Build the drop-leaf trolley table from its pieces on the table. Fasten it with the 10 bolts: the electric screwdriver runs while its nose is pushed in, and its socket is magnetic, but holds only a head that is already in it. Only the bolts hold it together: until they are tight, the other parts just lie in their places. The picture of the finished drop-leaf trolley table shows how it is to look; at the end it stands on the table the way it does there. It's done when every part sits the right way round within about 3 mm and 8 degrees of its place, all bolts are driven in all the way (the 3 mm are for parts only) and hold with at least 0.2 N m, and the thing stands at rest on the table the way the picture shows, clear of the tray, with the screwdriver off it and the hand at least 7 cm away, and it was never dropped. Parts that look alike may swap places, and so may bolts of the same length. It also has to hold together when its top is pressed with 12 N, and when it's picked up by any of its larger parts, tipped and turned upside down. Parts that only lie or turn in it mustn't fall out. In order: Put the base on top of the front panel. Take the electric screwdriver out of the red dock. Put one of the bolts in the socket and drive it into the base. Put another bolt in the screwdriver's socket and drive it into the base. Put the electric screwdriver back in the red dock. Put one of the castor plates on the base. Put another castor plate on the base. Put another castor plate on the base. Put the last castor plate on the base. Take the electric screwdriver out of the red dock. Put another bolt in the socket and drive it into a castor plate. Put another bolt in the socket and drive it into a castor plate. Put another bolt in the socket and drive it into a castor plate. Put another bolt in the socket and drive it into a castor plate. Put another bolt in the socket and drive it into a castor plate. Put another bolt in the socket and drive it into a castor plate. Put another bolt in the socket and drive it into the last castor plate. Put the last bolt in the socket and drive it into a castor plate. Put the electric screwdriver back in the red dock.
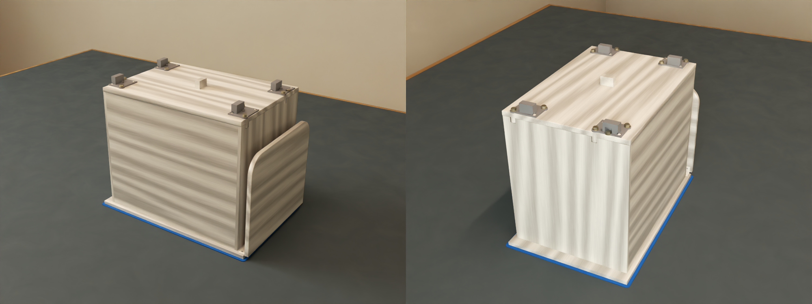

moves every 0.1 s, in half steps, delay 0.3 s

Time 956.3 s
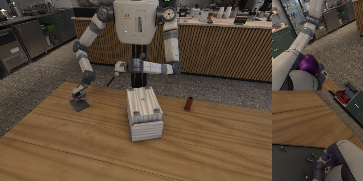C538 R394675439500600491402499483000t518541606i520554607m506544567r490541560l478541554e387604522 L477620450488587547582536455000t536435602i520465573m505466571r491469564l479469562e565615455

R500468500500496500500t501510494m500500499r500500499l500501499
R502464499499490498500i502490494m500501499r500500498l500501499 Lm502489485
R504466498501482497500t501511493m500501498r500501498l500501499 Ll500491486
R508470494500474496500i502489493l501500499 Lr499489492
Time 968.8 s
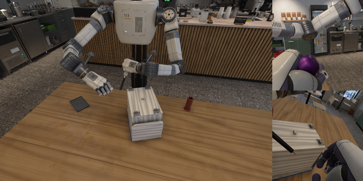C538 R466611384526596507583481448004t518533606i518561608m507544574r490541566l479539559e401583464 L489602436471562573588547496000t536435602i519465573m506466571r491469564l478470562e573613454

R572496476482506499500 L530456422531478502500
R564498481484504498500 L532458421530478500500t497492495
R555498485488504498500e526502489 L535460420530478500500l500491487
R545498489490502498500 L540458415531478502500
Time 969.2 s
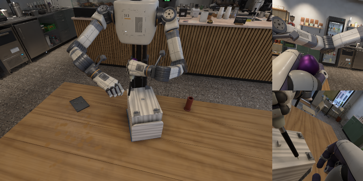C538 R482610375528596491580471448004t518533606i518561608m507544574r490541566l479539559e409585460 L494591420458544580587546520000t536434601i519465572m506466571r491469564l479469562e575609449

R534498492493502499500 L540460411531478502500t498492496m501489485
R523500497 L541460407532478499500
L540462409532478499500
R502500499 L539464414530478500500
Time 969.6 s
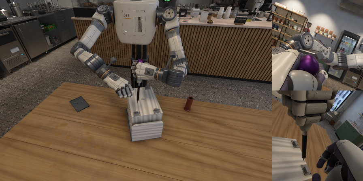C538 R492610372529594483579466449004t518533606i518561608m507544574r490541566l479539559e414586458 L501582403446525580581539543000t536434601i519465572m506466571r491469564l479469562e576605445

L536468422530478500500
L531474435530478500500
L523482453530478500500
R501500502498500501500 L515488470526482500500r499490491
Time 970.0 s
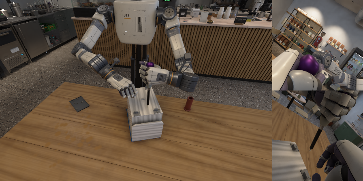C538 R494610372529594482579466449004t518533606i518561608m507544574r490541566l479539559e414586457 L509574385434507575573527562000t537435602i519465572m505466571r491469564l479469562e577599439

L509496485520486500500t497491494
L504510494513490501500
L500530500
L499542503i503492480l499491488
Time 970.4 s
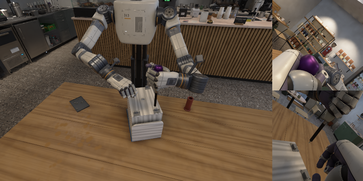C538 R494610372529594481579466449004t518533606i518561608m507544574r490541566l479539559e414586458 L513570375425492565564513576000t537435602i519465572m505466571r491469564l479470562e580599440

L499544503499500498500
L500532500
L500514500
hold
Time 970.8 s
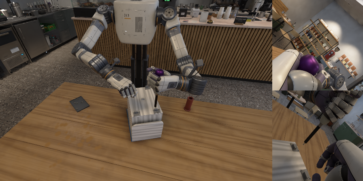C538 R494610372529594481579466449004t518533606i518561608m507544574r490541566l479539559e414586458 L513576375423489562561510578000t536435602i520465572m505466571r491469564l478470562e579602443

hold
hold
Li502492481l500491488
hold
hold
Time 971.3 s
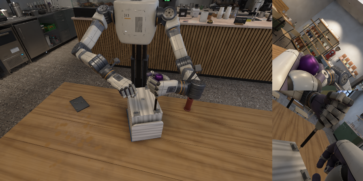C538 R494610372529594481579466449004t518533606i518561608m507544574r490541566l479539559e414586458 L513579375423489562562510578000t537435602i520465572m505466571r491469564l478470562e579602443

hold
Lr499489492
L501500502
L500506500
L500510500
L500512500
L500512500
L502508499
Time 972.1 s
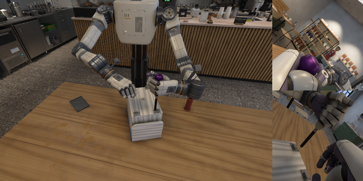C538 R494610372529594481579466449004t518533606i518561608m507544574r490541566l479539559e414586458 L513580375422489562561510578000t537435602i520465572m505466571r491468564l478470562e579602443

L502504499l500491487
L500502500
L497502503
L495502504
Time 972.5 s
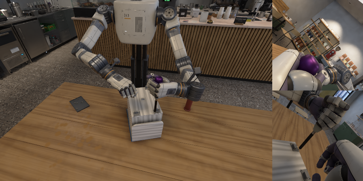C538 R494610372529594481579466449004t518533606i518561608m507544574r490541566l479539559e414586458 L513582374423489562561510578000t537435602i520465572m505466571r491468564l478469562e578603443

L495502504
hold
L496500502499500498500
L499500498
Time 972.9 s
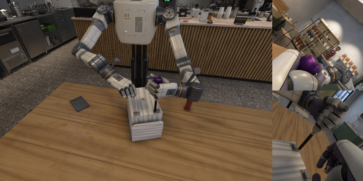C538 R494610372529594481579466449004t518533606i518561608m507544574r490541566l479539559e414586458 L513583375422489562561510578000t537435602i520465572m505466571r491468564l479470561e578603443

L503502497m502489486
L505502496
L506502498
L504502500r498490491
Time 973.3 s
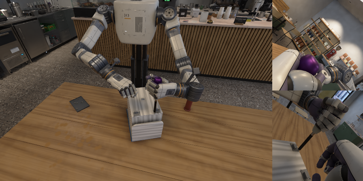C538 R494610372529594481579466449004t518533606i518561608m507544574r490541566l479539559e414586458 L512583375422490562562510578000t537435602i520465572m505466571r491468564l479470561e578603443

L505502502
L502502504
L499502503
L497502503
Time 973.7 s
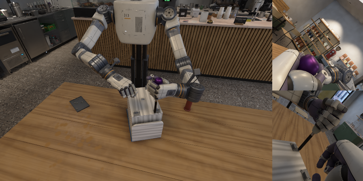C538 R494610372529594481579466449004t518533606i518561608m507544574r490541566l479539559e414586458 L513584374422489562561510578000t537435602i520465572m506466571r491469564l479470562e578603443

L495502504t498491495
L498500501m501489485
L501500497r499490492
hold
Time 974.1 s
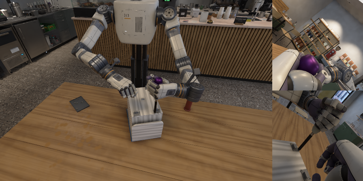C538 R494610372529594481579466449004t518533606i518561608m507544574r490541566l479539559e414586458 L513584375423490562562511578000t537435602i520465572m506466571r491469564l479470561e578603444

Li501492481
hold
L502500499t497491494
Ll501491488
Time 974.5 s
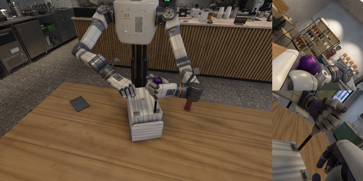C538 R494610372529594481579466449004t518533606i518561608m507544574r490541566l479539559e414586458 L513584375423490562562510578000t537435602i519465572m506466571r491469564l479470561e578603443

Lm501489485
Le445520504
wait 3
L502500499l500491488
Li502492481
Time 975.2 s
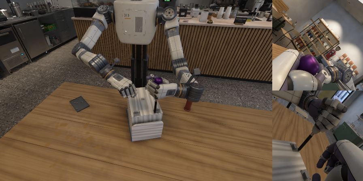C538 R494610372529594481579466449004t518533606i518561608m507544574r490541566l479539559e414586458 L513584375422490562561510578000t537435602i519465572m505466571r491469564l479469562e571606444

L500502500t497492494
L500506500
L500508500
Lr499490492
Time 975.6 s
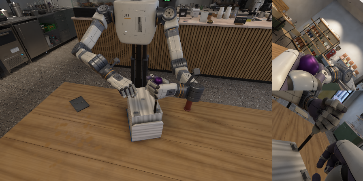C538 R494610372529594481579466449004t518533606i518561608m507544574r490541566l479539559e414586458 L513584375423490562562510578000t537435602i519465572m505466571r491469564l479469562e571606444

L499508498
L499510498
Lt497493496
L500508500l499491488
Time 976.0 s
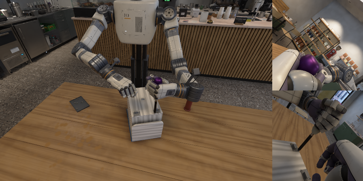C538 R494610372529594481579466449004t518533606i518561608m507544574r490541566l479539559e414586458 L513584375422491562562510578000t536434601i519465572m505466571r491469564l479469562e571606444

L500508500
L499510498
L499510498t497493496
hold
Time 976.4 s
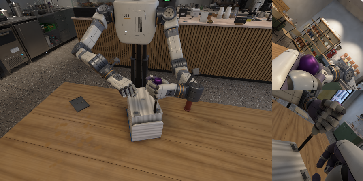C538 R494610372529594481579466449004t518533606i518561608m507544574r490541566l479539559e414586458 L512585375422491562562510578000t536434601i519465572m505466571r491469564l478469562e571606444

hold
L500510500l500491487
Lt497493496
hold
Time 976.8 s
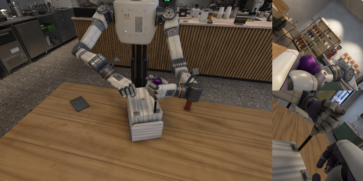C538 R494610372529594481579466449004t518533606i518561608m507544574r490541566l479539559e414586458 L512585375422492562562510578000t536434602i519465572m505466571r491469564l478469562e571606444

L501510497
hold
hold
Lr499490491
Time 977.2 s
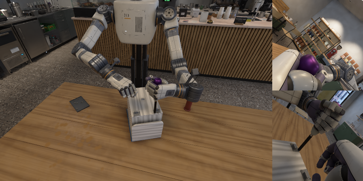C538 R494610372529594481579466449004t518533606i518561608m507544574r490541566l479539559e414586458 L512585375422492562562511578000t536435602i519465572m505466571r491468564l479469562e571606444

L499510498
hold
hold
hold
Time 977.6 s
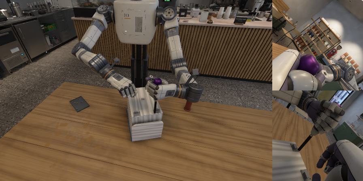C538 R494610372529594481579466449004t518533606i518561608m507544574r490541566l479539559e414586458 L512586375422492562562511578000t536435602i519465572m505466571r491469564l479469562e571606444

L501510497
Lt497494496
L500510500
hold
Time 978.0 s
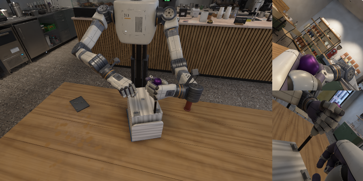C538 R494610372529594481579466449004t518533606i518561608m507544574r490541566l479539559e414586458 L512586375422492562562511578000t536435602i519465572m505466571r491469564l479469562e571606444

L501510497
L501510497
Li502493480
hold
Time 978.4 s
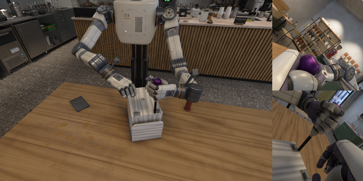C538 R494610372529594481579466449004t518533606i518561608m507544574r490541566l479539559e414586458 L512586375422492562562511578000t536435601i520465572m505466571r491469564l479469562e571606444

L499512498r499490492
Lt498493497
Ll500491487
hold
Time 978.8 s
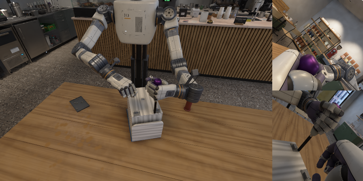C538 R494610372529594481579466449004t518533606i518561608m507544574r490541566l479539559e414586458 L512586375422492562562511578000t536435601i520465572m505466571r491469564l479469562e571606444

L501510497
Lt497493495
hold
hold
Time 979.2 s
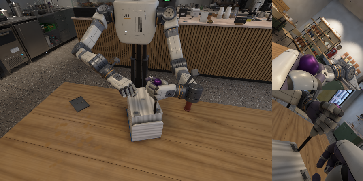C538 R494610372529594481579466449004t518533606i518561608m507544574r490541566l479539559e414586458 L512586375422492562562511578000t537435603i520465572m505466571r491469564l479469561e571606444

hold
L500510500
Lr498490492
hold
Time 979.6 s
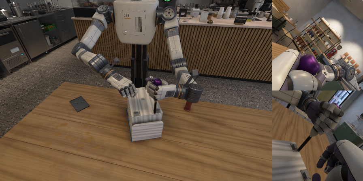C538 R494610372529594481579466449004t518533606i518561608m507544574r490541566l479539559e414586458 L512586375422492562561511578000t537435602i520465572m505466571r491468564l479469561e571606444

hold
hold
Li502492481
hold
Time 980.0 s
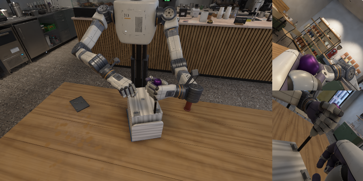C538 R494610372529594481579466449004t518533606i518561608m507544574r490541566l479539559e414586458 L512587375422492562562511578000t537435602i520465572m505466571r491469564l479469561e571606444

hold
hold
hold
hold
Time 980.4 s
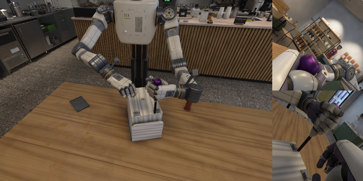C538 R494610372529594481579466449004t518533606i518561608m507544574r490541566l479539559e414586458 L512587375422492562562511578000t537435602i520465572m505466571r491469564l479469561e571606444

hold
hold
Lr499490492
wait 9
Ll501491488
hold
hold
hold
hold
Ll500491488
hold
hold
hold
hold
hold
Li501492481
Ll499491488
hold
hold
hold
Ll500491488
hold
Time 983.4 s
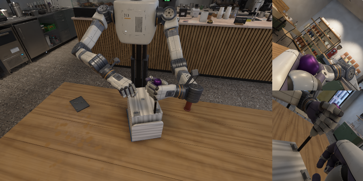C538 R494610372529594481579466449004t518533606i518561608m507544574r490541566l479539559e414586458 L512587375422492562562511578000t537435602i519465572m505466571r491468564l478469561e571606444

hold
Lr499490491
hold
hold
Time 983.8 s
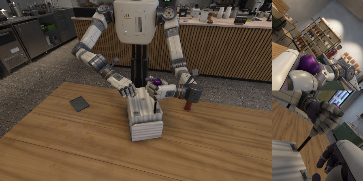C538 R494610372529594481579466449004t518533606i518561608m507544574r490541566l479539559e414586458 L512587375422492562562511578000t537435602i519465572m505466571r491468564l478469561e571606444

hold
Li502492481
hold
R497500499
R487502505t500503499i500497499 L501500497
R471502514t500506497i501494497m500500497r500500497l500500498 L499486498
R453504527503500501500t501510496i502491496l501500497 L499472498r498490492
R436502538i501493497m500500497r500500497 L500460500
R422500551503500503500t499496503i499504503m500500502r500500502l500500502 L498446505494504501500
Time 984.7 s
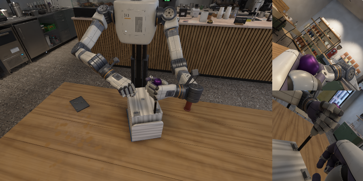C538 R492610374528594481579466449000t518536605i519558607m507544573r490541565l479539559e412586459 L512585375422492562562510578000t537435602i520465572m505466571r491469564l478469561e571606444

R416500558503500503500t499494503r500500502l500500502 L494452511487508499500t497493496
R412504559505500502500 L486472523478514500500
R411510556505500502500m500500502r500500501l500500501 L478492540471520499500
R411512556505500502500r500500501 L469504561467522499500
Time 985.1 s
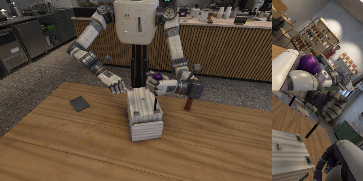C538 R477610383527595483579468448000t518537605i519557607m507544573r490540565l479539559e399587468 L512577376424493565564513576000t537435602i520465572m505466571r491469564l478469561e571604442

R411514557503498503500 L461506577467522499500r499490492
R411516557504498505500e444484567 L456510591467522499500
R410520558506500504500 L450510597464524498500
R411522556506500504500 L451514595464524498500
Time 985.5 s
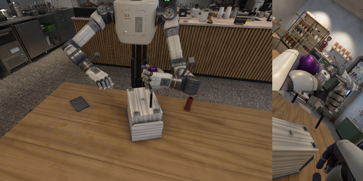C538 R459612394525596485580471447001t517535606i518559608m507544574r490540566l479539559e387587482 L507578387434507574573527563000t537435602i520465572m505466571r491469564l478469561e568605443

R412526555 L452516592464524498500
R412530555506498504500 L458516585465522500500
R413534557506500504500 L463518577467522499500
R414538554506500504500 L466522569466522497500l501491487e499506507
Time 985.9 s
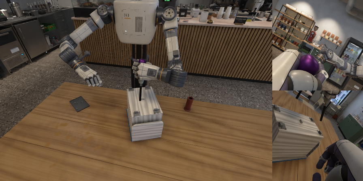C538 R441616406523597488581474447002t517535606i518559608m507544574r490541566l479539559e377584496 L498581406447527580582539542000t537435602i520465572m505466571r491469564l478469561e565610448

R418544552506500504500 L469528565464524498500e513500499
R421548549507500506500 L468534564465524500500
R425552547507498506500 L469540561467522499500
R424560546507498506500e488484538 L469546561465522500500
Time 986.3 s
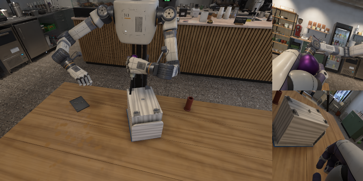C538 R424624417520598492581478446002t517535606i518559608m507544574r490541566l479539559e371580509 L491587421459546579587545519000t537435602i520465572m505466571r491469564l479469561e565612451

R427566544507500506500 L469550561464522498500l500491488
R435574541507500506500 L471554560464522498500
R444580537507500506500 L472556557467522499500r499490492e509502505
R454588530508500508500 L474560557465522500500e519496498
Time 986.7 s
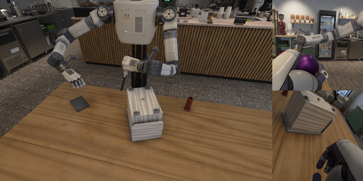C538 R409636426517599496582484445002t517535606i518559608m507544574r490541566l479539559e369577517 L485596433472564572588546494000t537435602i520465572m505466571r491469564l479469561e563614453

R464590522508500508500 L475562554467522499500
R478584514507500506500 L479560548470518500500
R488576507507500506500 L482552540474516500500
R495560504 L487538530480512500500
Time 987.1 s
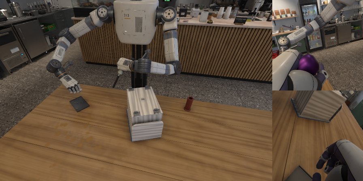C538 R399653432513599501583490445002t517535606i518559608m507544574r490541566l479539559e370581519 L480609444483579559586541470000t537435602i520465572m505466571r491468564l479470561e565614454

R501544502 L491526519487508499500
R501524502 L495514509491504499500
hold
hold
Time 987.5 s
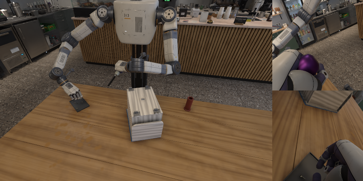C538 R397665434510599504583494445002t517535606i518559608m507544574r490541566l479539559e374587516 L477618450488586549583536457000t537435602i520465572m505466571r491468564l479470561e564616456

R500500500
Ll500491489
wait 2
Ll499489488
Lt497494497
hold
R503508501 Ll499489487
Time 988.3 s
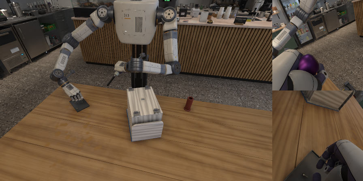C538 R397667434510599504583494445002t517535606i518559608m507544574r490541566l479539559e374588516 L477619450488587548582535456000t536435602i520465572m505466571r491468564l478469562e564616456

R503522503 L500498500498500501500
R504534505
R503540503 Lt497493496
R501536502
R501530502
R498518501
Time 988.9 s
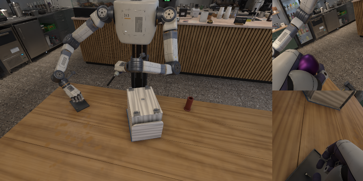C538 R398671434510599504583494445002t517535606i518559608m507544574r490541566l479539559e376591515 L477619450488587547582536456000t536435602i520465572m505466571r491468564l478469561e564616456

R500508500
R500502500
hold
hold
